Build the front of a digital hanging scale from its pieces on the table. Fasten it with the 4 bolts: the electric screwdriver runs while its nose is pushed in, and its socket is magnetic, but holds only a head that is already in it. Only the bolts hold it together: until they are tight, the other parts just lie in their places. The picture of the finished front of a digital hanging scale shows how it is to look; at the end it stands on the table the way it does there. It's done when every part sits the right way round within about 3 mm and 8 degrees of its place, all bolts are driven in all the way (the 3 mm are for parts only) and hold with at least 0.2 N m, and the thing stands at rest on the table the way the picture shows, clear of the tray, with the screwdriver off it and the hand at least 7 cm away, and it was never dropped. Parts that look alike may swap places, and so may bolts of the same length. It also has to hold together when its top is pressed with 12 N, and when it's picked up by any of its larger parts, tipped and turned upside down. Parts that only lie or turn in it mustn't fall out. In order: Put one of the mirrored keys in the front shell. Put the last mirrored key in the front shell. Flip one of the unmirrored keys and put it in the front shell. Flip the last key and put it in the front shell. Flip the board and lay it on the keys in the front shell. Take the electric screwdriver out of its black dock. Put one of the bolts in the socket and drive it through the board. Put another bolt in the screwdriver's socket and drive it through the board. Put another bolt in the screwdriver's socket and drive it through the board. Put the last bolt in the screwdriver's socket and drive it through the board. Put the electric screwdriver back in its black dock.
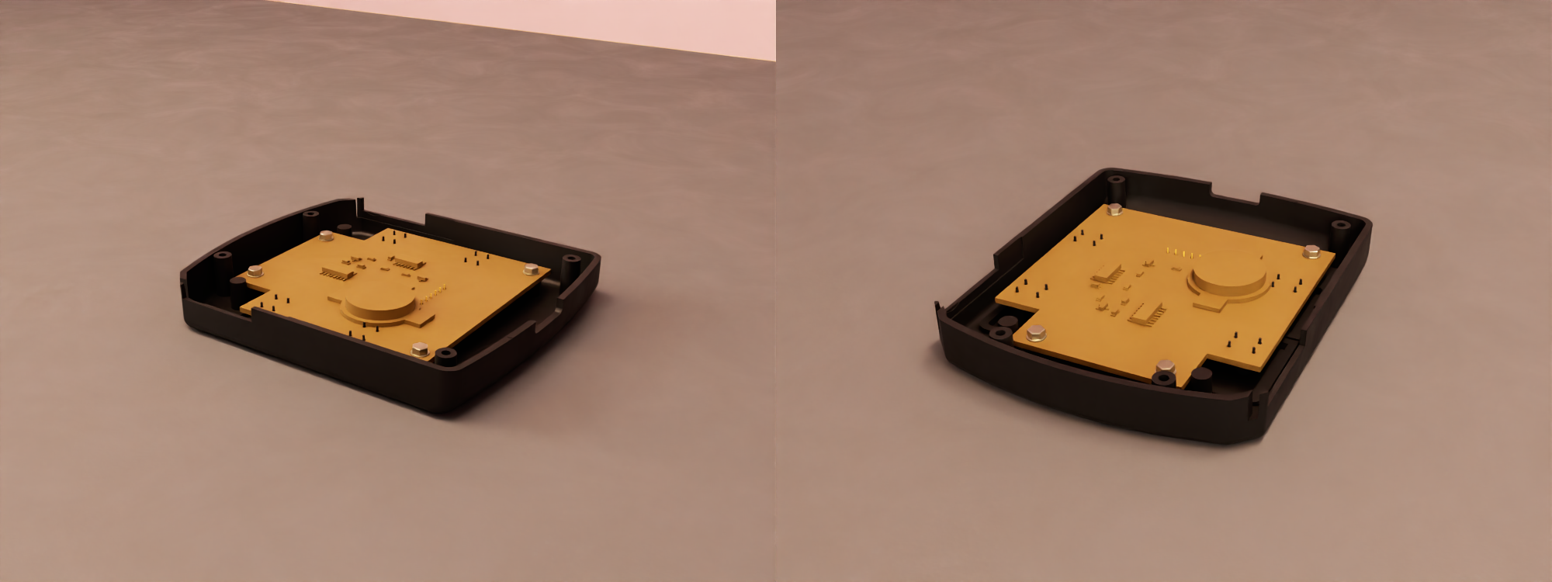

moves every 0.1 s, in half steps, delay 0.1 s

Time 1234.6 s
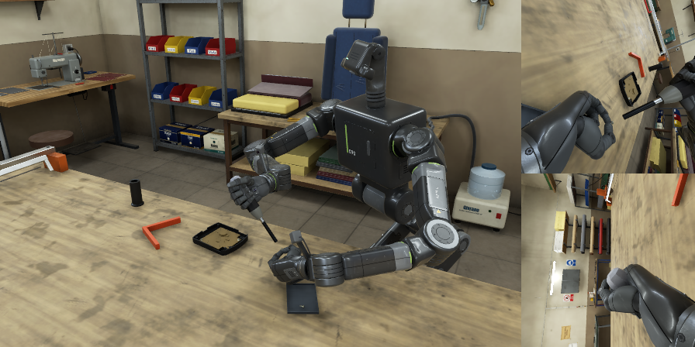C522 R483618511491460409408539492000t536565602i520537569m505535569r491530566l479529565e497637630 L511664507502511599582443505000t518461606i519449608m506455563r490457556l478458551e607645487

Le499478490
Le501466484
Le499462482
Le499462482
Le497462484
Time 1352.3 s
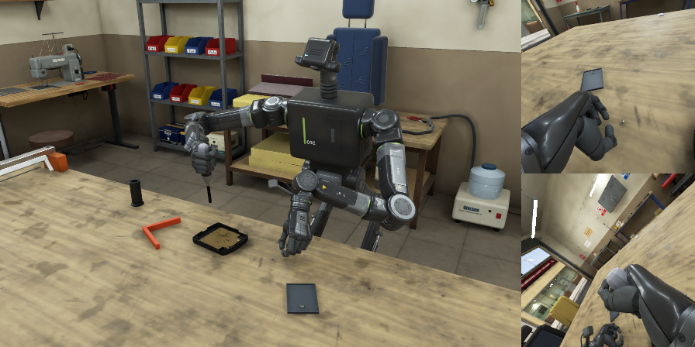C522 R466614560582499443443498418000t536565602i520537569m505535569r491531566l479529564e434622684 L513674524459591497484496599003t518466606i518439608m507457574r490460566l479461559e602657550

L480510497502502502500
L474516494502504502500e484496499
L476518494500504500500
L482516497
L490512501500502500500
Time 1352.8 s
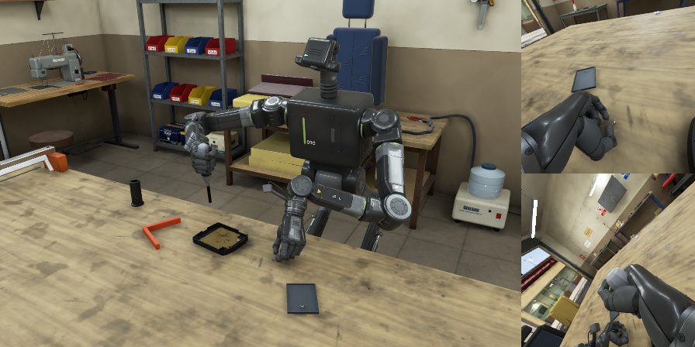C522 R466614560582499443443498418000t536565602i520537569m505535569r491531566l479529564e434622684 L508678523459591498486496599003t518466606i518439608m507457574r490460566l479461559e600657550

L498506502
L504502502
L504500500
hold
Rm500508489l498511483
hold
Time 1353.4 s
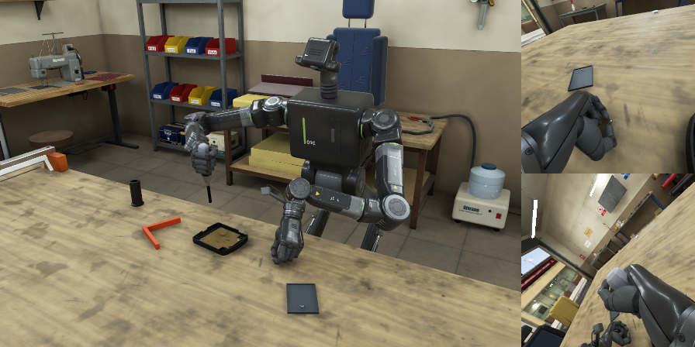C522 R466614560582499443443498418000t536565602i520537569m505535569r491531566l479529564e434622684 L507680523459591499486495599003t518466606i518439608m507457574r490460566l479461559e599658551

hold
hold
Rr499512486
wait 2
L502500500
hold
L504502500
L504502500
L504504500i500501499
L502498500
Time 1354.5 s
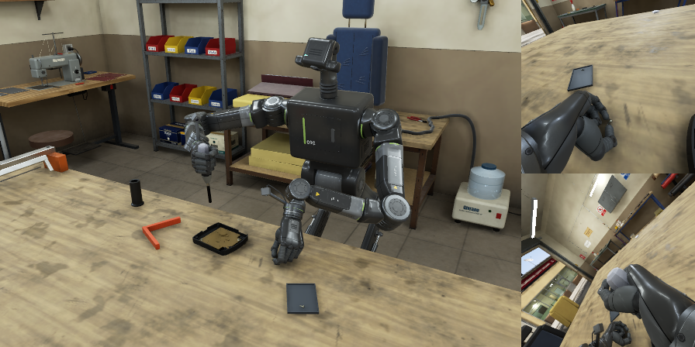C522 R466614560582499443443498418000t536565602i520537569m505535569r491531566l479529564e434622684 L507680523459591498486496599003t518466606i518439608m507457574r490460566l479461559e599658551

hold
Li499500501
hold
hold
Rl499512482
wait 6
L504500500i500499500
Ri501509486 Lt500496500i501505500
hold
L502498502i500505500
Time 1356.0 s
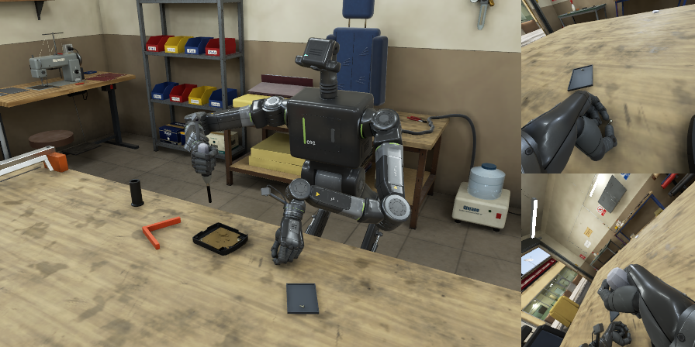C522 R466614560582499443443498418000t536565602i520537569m505535569r491531566l479529564e434622684 L507680523459591498486496599002t518465606i518441608m507457574r490460566l479461559e599658551

Lt499498500i500505500
Li500504500
Lt500498500
Rl498511483 Lt500496500
hold
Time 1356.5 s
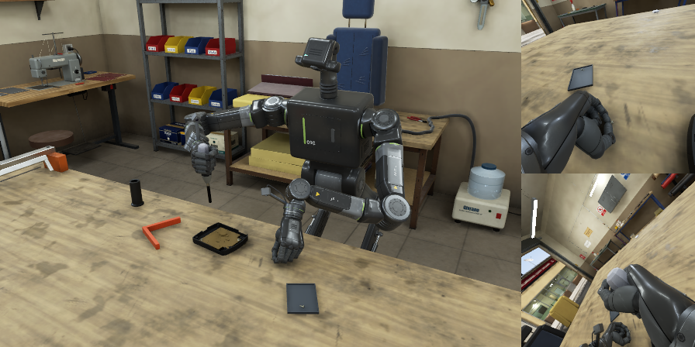C522 R466614560582499443443498418000t536565602i520537569m505535569r491531566l479529564e434622684 L507680523459591499486495599000t517461606i519448608m507457574r490460566l479461559e599658551

Lt500499499i500502499m500500499r500500499l500500499
Lm500500498r500500498l500500498
Lm500500497r500500497
Ri502509486 Lm500500497l501500498
Lr500499498
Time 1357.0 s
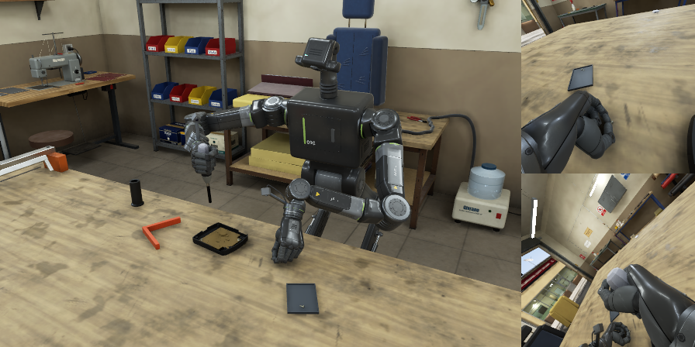C522 R466614560582499443443498418000t536565602i520537569m505535569r491531566l479529564e434622684 L507680523459591498486495599000t517461606i519448608m507456571r490460563l479461557e599658551

Lm500500498
Ll500500499
Rl499512483
hold
hold
Rt498504497
hold
hold
hold
Rl498511483
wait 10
Rt498504498r498512485
hold
hold
hold
hold
hold
hold
Rr499512485
Ri501509486 Lt501497498i501504497r499500499l500499499
Rl499512482 L502494500t501495497i502506496m500500497r499500497l500499498
L504490500i501506496
Rt499504498 L506484502m500500497r500499497l500499498
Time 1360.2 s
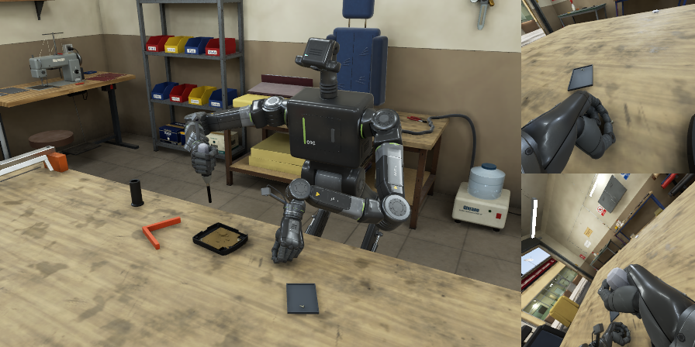C522 R466614560582499443443498418000t535565602i520537569m505535569r491531566l479529564e434622684 L507680523459591499486495599000t518461606i519448608m507456569r490459561l479460555e599658551

L512478503m500500497r500499497l500499498
L514474503l500499498
L516474501m500499498r500499498l500499498
Rr499512486 L514480501
L510484501
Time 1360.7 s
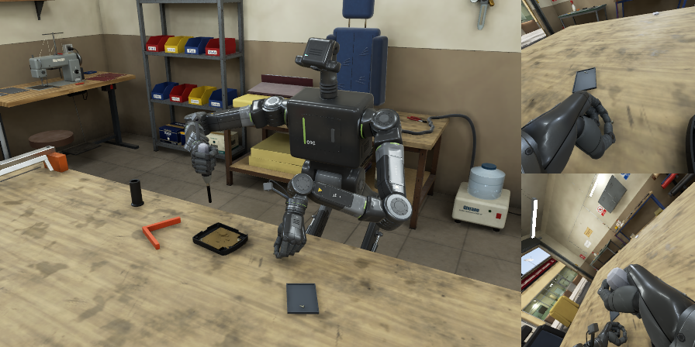C522 R466614560582499443443498418000t536565602i520537569m505535569r491531566l479529564e434622684 L509676523459591499486495599000t518461606i519448608m507456564r490458557l478458552e600657550

Lm500499499
hold
Ri502509486
hold
hold
hold
Rl498511483
hold
hold
hold
hold
hold
hold
hold
hold
Rr498512486
hold
Rt498505497
Li501506496
hold
hold
hold
hold
hold
Ri501509486
hold
Rr499512486l499512482
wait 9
Rl498512483
Ri502509486
hold
hold
R504496500
R506496496 L504494498500502502500
R509496493502502500500 L506490498500504506500
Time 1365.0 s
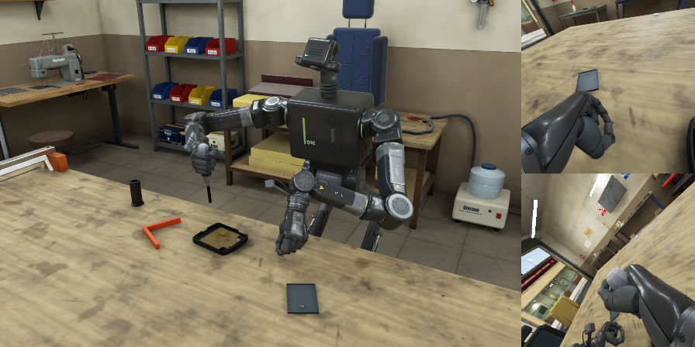C522 R466614560582499443443498418000t536565602i520537569m505535569r491531566l479529564e434622684 L510674523459591499486495599000t518461606i519448608m507455563r490457556l478458551e600656550

R511498487502504496500 L508488497501506510500
R513498483502504494500 L510486499503510514500
R516498477503506492500 L514486495505514518500t500495498
R518496471503508492500 L514486495504518522500
R522498465503510490500 L515488493506518524500
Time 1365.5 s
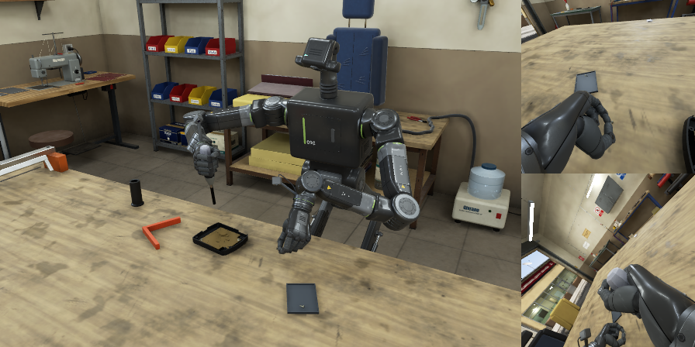C522 R468614556580496441441502420000t536565602i520537569m505535569r491531566l479529564e434619680 L511672523451587503493493600000t518461606i519448608m507455563r490457556l478458551e606657549

R527500460503510488500 L514488495508518525500
R529502456503510486500 L514490495510518523500e554496502
R531500452503512486500 L514492495510518523500
R533500452503512486500 L515492493512518523500
R533498452503512486500 L512494495513518521500
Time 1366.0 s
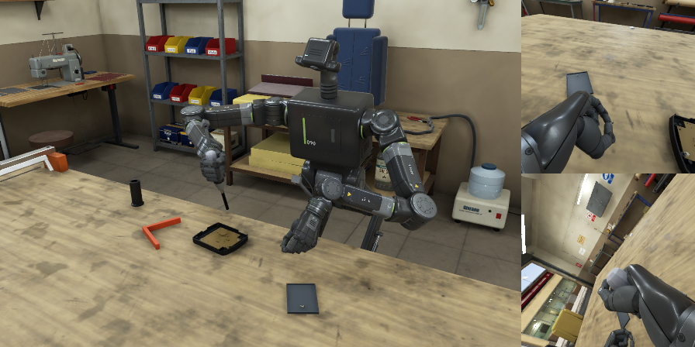C522 R473614547575489435436509424000t536565602i520537569m505535569r491531566l479529564e433612669 L513670522438577516509487599000t518461606i519448608m507455563r490457556l478458551e620657550

R531500454503512486500 L512492495515520521500
R529500452503512486500e515486433 L512496495515520519500
R529500452501512486500e517490433 L513492491517518519500
R531498452501512486500 L513492491519518517500
R531500450501512484500 L513494493519518515500
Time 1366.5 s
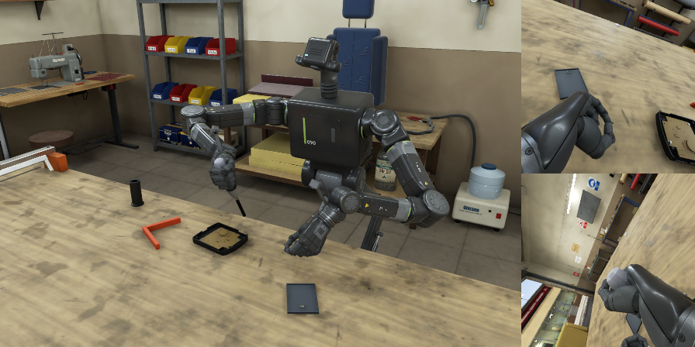C522 R481615534566480427430519431000t536565602i520537569m505535569r491531566l479529564e435609653 L516668520430562536528478593000t518461606i519448608m507455563r490457556l478458551e628655551

R529498450501512484500 L511492493519518515500
R529500450499512484500 L510492495521518513500
R529502452499512486500 L511492493521518511500
R529502452499512486500 L510492495521518509500
R527498452499512486500e536510438 L510492495521518509500
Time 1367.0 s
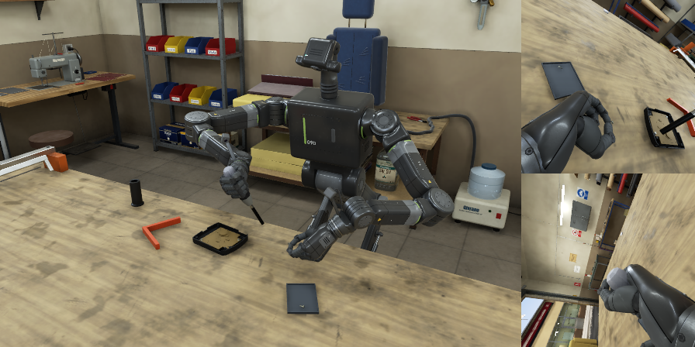C522 R488615521555471422427528438000t536565602i520537569m505535569r491531566l479529564e441611638 L518667518430546555545467583000t518461606i519448608m507455563r490457556l478458551e631653551

R525500456499512486500 L510492495523518510500
R527502460499510486500 L510494495524520508500
R524502466499510486500 L508494495524520506500
R520502469499508488500 L508494495524518504500
R516502475501508490500 L508494497524518502500
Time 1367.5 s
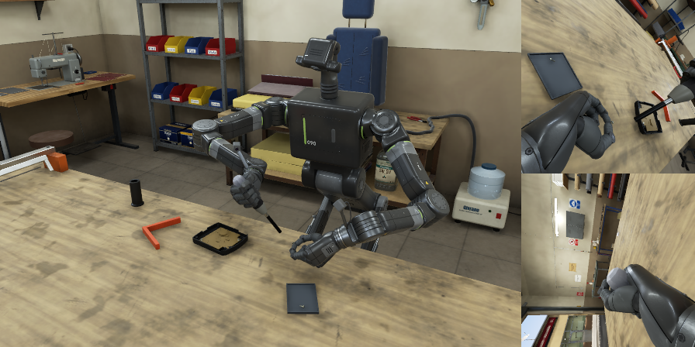C522 R494616510544463418425535444000t536565602i520537569m505535569r491531566l479529564e450615625 L521665517438529573559456568000t517461606i519448608m507455563r490457556l478458551e626654549

R513500481500506494500 L510494497524518500500
R511498489500504496500 L508494499522518499500
R507500492500502496500i501509486 L504494498518514499500
L502496500512510499500
L502498500508506499500
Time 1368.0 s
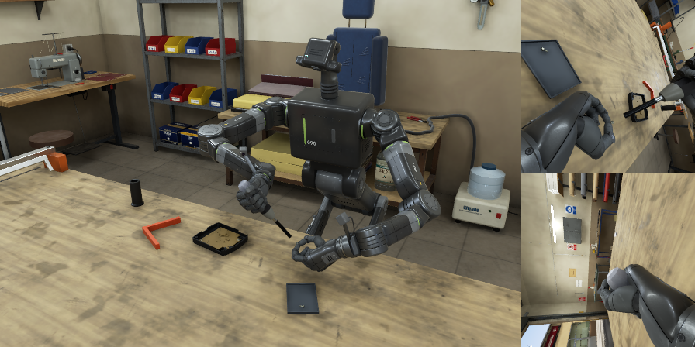C522 R496617505539460417425539447000t536565602i520537569m505535569r491531566l479529564e455618619 L523664516448514584567446551000t517461606i519448608m507455563r490457556l478458551e618652547

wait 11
Ri502509486 Li501507496
Rr498512486
hold
Rl498511482
hold
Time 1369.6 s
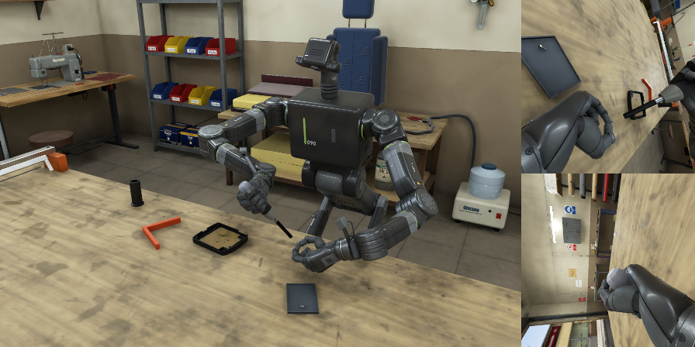C522 R497617504538460417425540447000t536565602i520537569m505535569r491531566l479529564e455618619 L523664516451510587568443545000t517461606i519449608m507455562r490457556l478458551e616652546

hold
hold
hold
Rr499512486
hold
hold
Rt498504497
hold
hold
Rl499512483
hold
hold
hold
hold
hold
Rt498504498
hold
hold
hold
hold
Ri501509486
hold
hold
Rl498511483
hold
hold
hold
hold
Rt499504498
hold
hold
hold
hold
Ri502509486
hold
hold
Rl499512482
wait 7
Rr498512486
hold
Rl498511483
hold
hold
R500496502i501509486
R504498500t498505497
R510502501
R514508501r499512486
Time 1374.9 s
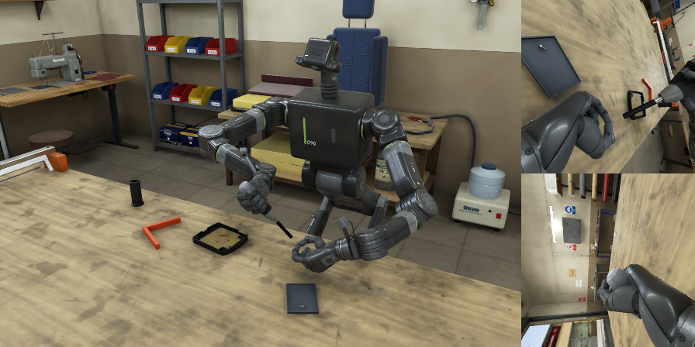C522 R497617504538460417425540447000t536565602i520537569m505535569r491531566l479529564e455618619 L523664516451510587568443545000t517461606i519449608m507455562r490457556l478458551e616652546

R514512501
R512510501
R510506501
R506502502 L500494502
R504500502
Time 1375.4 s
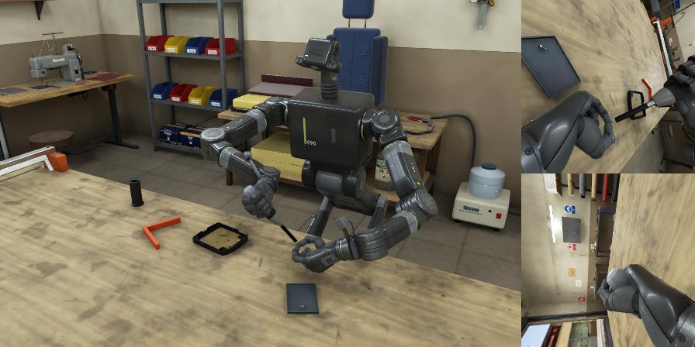C522 R500620504538460417425540447000t536565602i520537569m505535569r491531566l479529564e457621617 L523664516451510587568443545000t517461606i519449608m507455562r490457556l478458551e616652546

hold
L500498504
hold
hold
Ri502509486
hold
Rl499512482
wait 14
Rl498511483
hold
hold
hold
Rt498504497
Ri501509486
hold
Rt498504498
hold
Rl499512483
hold
hold
hold
hold
hold
hold
hold
Ri502509486l498511483
hold
hold
Lt501495498
hold
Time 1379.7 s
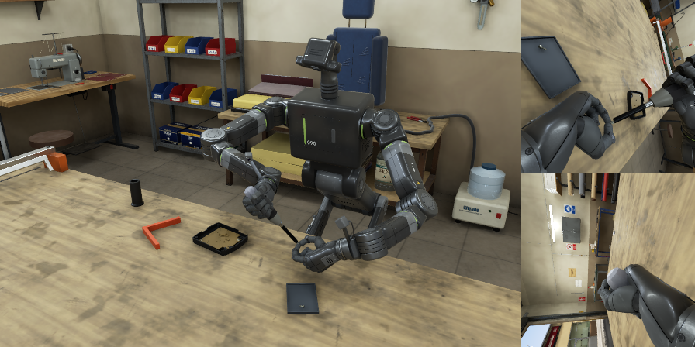C522 R500621504538460417425540447000t535565602i520537569m505535569r491531566l479529564e458621617 L523664516451510587568443545000t517461606i519449608m507455562r490457556l478458551e616652546

hold
R500498504
R500500506
R502500506
hold
R504498502
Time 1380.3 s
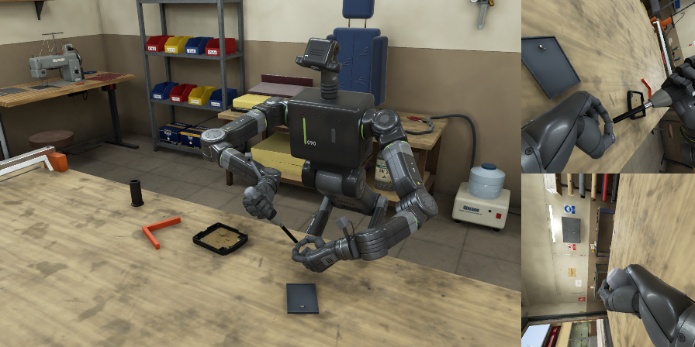C522 R500621504538460417425540447000t535565602i520537569m505535569r491531566l479529564e458621617 L523664516451510587568443545000t518461607i519449608m507455562r490457556l478458551e616652546

R502498502
hold
R498500504
hold
Rt499504498l499512483
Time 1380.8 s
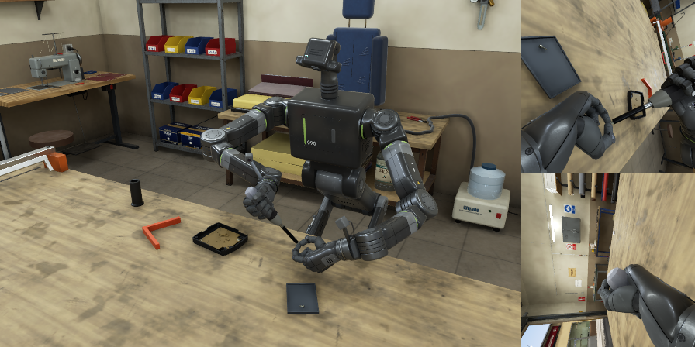C522 R501621504538460417425540447000t535565602i520537569m505535569r491531566l479529564e458622617 L523664516451510587568443545000t517461607i519449608m507455562r490457556l478458551e616652546

R500498504t499502499 Li502506495
R502496504t498501500
R504496504
R506496502t498502499 Lt501494497
R506496502i501509486 Li498506496
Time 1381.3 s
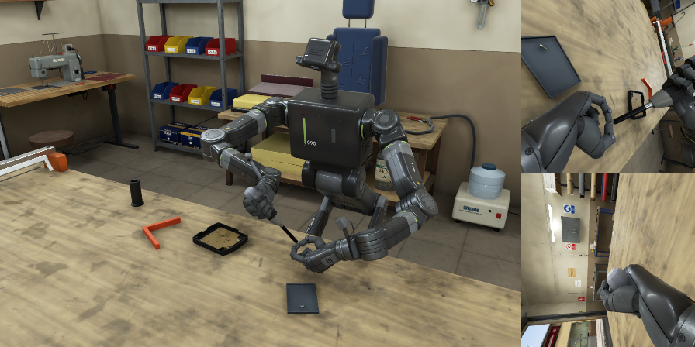C522 R501621504538460417425540447000t535564603i520537569m506535569r491531566l480529564e457621617 L524665516451510587568443545000t518461607i523449607m507455562r490457556l478458551e616652546

R504496500t499502499
R502496500 Lt501493496i499504498
R496496500 Li500505498
hold
R498498504t498502498r498512486
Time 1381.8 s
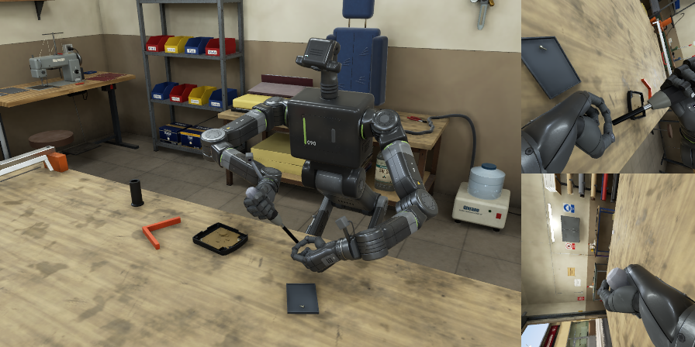C522 R501622504539461417425540447000t536564603i520537569m505535569r491531566l479529564e458621617 L523664515451510587568443546000t517459606i522450607m507455562r490457556l478458551e616651546

hold
Rt498503498l498511483 Lt501494497
hold
Rt498503499
hold
hold
Rt498504498
hold
hold
Rt497504498
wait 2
Rt499503498
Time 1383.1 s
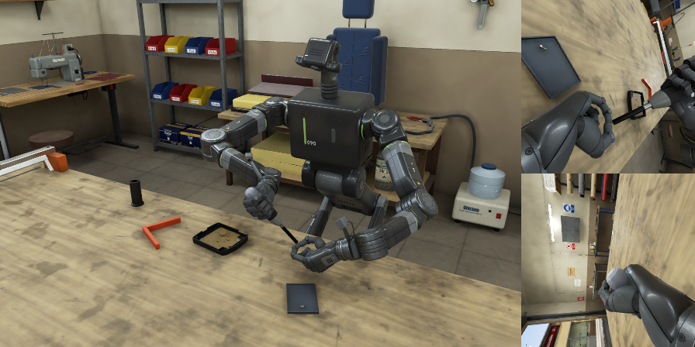C522 R501622504539461417425540447000t535564602i520537569m505535569r491531566l479529564e458622617 L524664516451510587568443545000t517459606i522451607m507455562r490457556l478458551e616652546

Rt500501499
Rr499512486
hold
Rt499502499
Rt499503499i502509487
hold
Rt498503498l499512482
Rt499502499
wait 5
Ri501509487
hold
hold
hold
Rt498502499
Rl498512483
Rt498503498
hold
hold
Rt498503498
Rt498504498
hold
Rt498504498
hold
hold
hold
hold
Rt497505497
hold
Rt499502499
Rt500501499l498511483
hold
Rr498512487
hold
hold
Rt499503499
Rt498503499
Rr499512486
hold
Rt498504498l499512483
hold
hold
Rt499502499
hold
Rt499501499
Rt499502499
hold
Rt499503498
hold
Rt499504498
hold
Rt498504498
Rl498511483
Rt498504497
Rt499503498
hold
R500494502
R498492502
R496490504t498503498
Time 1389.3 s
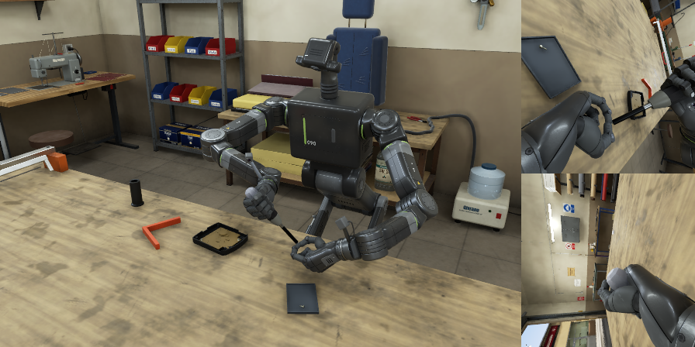C522 R501622504539461417425540447000t535564602i520537569m505535569r491531566l479529564e458621617 L524664516451510587568443545000t517459606i522451607m507455562r490457556l478458551e616652546

R490486503
R488480503
R484476503t498504498 Li498504497
R486474503r498512485
R490480503
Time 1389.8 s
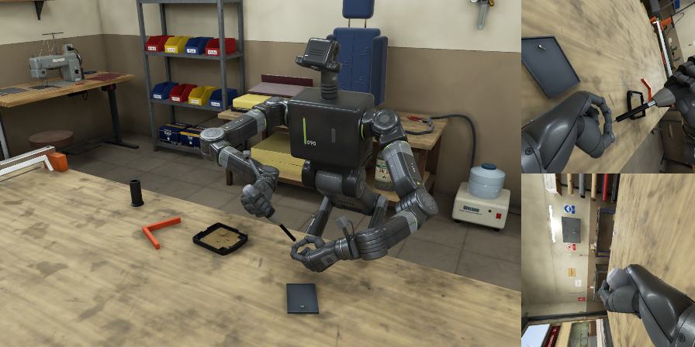C522 R499619504538460417425540447000t535564602i520537569m505535569r491531566l479529564e457620618 L523664516451510587569443545000t517459606i521450607m507455562r490457556l478458551e616652546

R496488502
R498496502
Rt498505498 L500498502
hold
Rt498505497
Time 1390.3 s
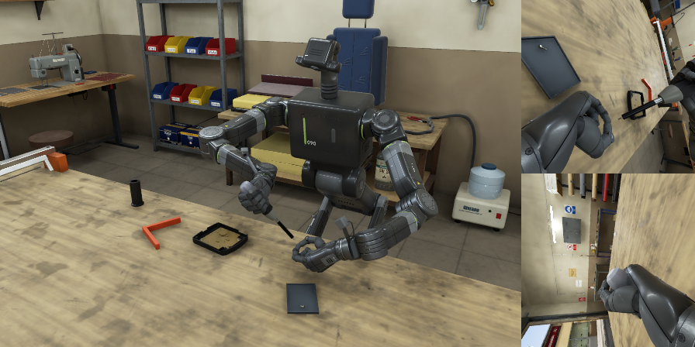C522 R498617504538460417425540447000t535564603i520537569m505535569r491531566l479529564e456619619 L523664516451510587568443545000t516459606i519450607m507455562r490457556l478458551e616652546

Rr499512486
Rl499512482
hold
Rt498505496m500508490
hold
hold
Rt498505497
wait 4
Rm500508489
hold
hold
Rl498511483
hold
Rt498506498
hold
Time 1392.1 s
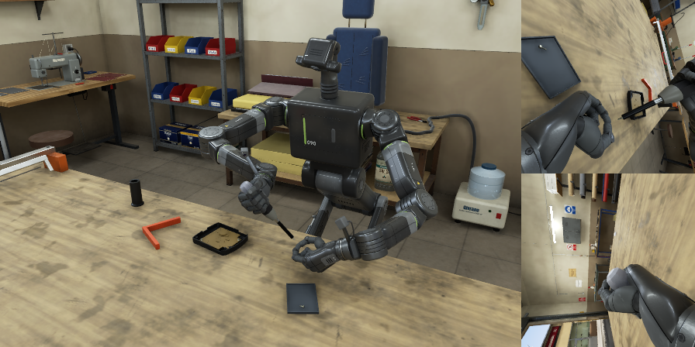C522 R498617504538460417425540447000t535565602i520537569m506535569r491531566l479529564e456619619 L523664516451510587568443545000t516459606i519450607m507455562r490457556l478458551e616652546

Rt498506497
hold
hold
Rt498506495
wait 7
Rl499512482
hold
hold
hold
hold
hold
Ri502509486
hold
Rt498503498
Rt499501500
Rt500501500
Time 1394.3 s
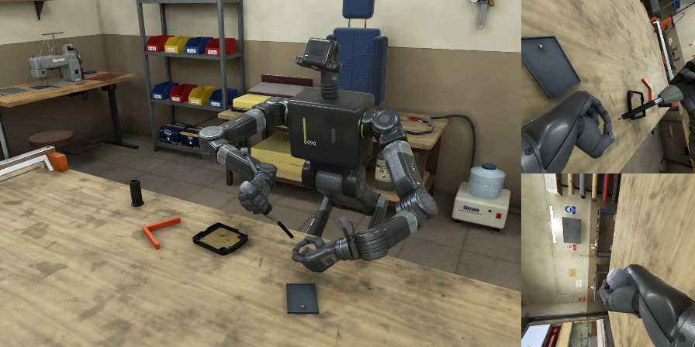C522 R498617504538460417425540447000t535565602i520537569m506535569r491531566l479529564e456619619 L523664516451510587568443545000t516459606i519450607m507455562r490457556l478458551e616652546

Rt500501500
Rm499508489
Rl498511483
hold
hold
hold
Rm500508489
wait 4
Ri501509487
hold
hold
Rt498503498
hold
hold
Rt498504498l499512483
hold
Rt498504497
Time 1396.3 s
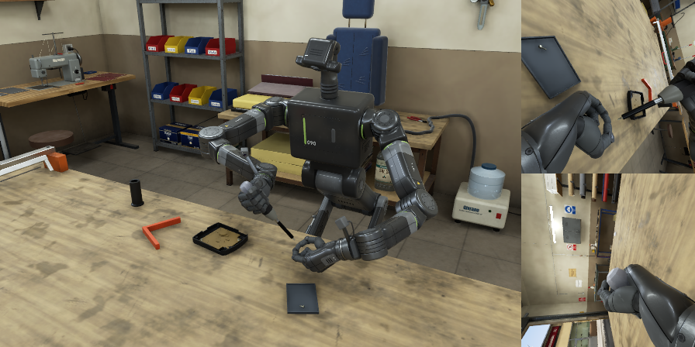C522 R498617504538460417425540447000t535564602i520537569m505535569r491531566l479529564e456619619 L523664516451510587568443545000t516459606i519450607m507455562r490457556l478458551e616652546

hold
Rt498504497
hold
Rt498504498
hold
R500494504
R504488504498498498500t498505498m500508488
R508480507494496498500
R515468509488490495500e500502500
R521456511482486495500t499502499
R527442514476480492500t500501499
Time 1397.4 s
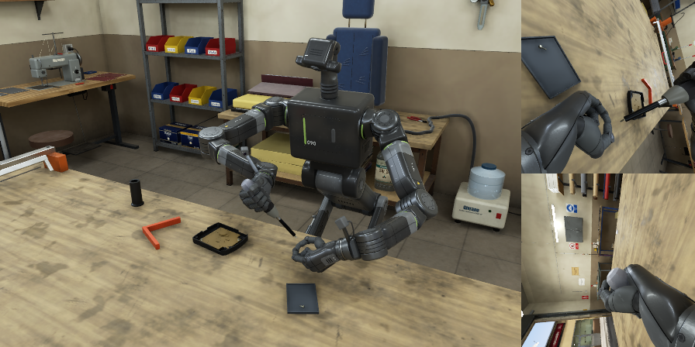C522 R499614505540456419427539443000t535564603i520537569m505535569r491531566l479529564e456620619 L523664516451510587568443545000t516459606i519450607m507455562r490457556l478458551e616652546

R535436518474476492500e502514502
R543434523472472492500t499502498
R546438525474470494500t499503498l498511483e506518500
R550444529476468494500
R548446531480466497500m500508489e504518502
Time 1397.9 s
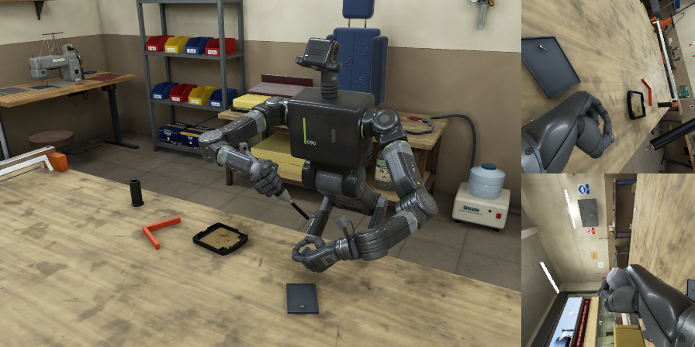C522 R508600509551438440443529423000t535564602i520537569m505535569r491531566l479529564e456624619 L523664516451510587568443545000t516459606i519450607m507455562r490457556l478458551e616651546

R550452535482464497500t498504498e504518502
R552454538484462499500
R556466538490460501500
R558476536494460506500e510524499
R560488536497460508500t498504497e506510496
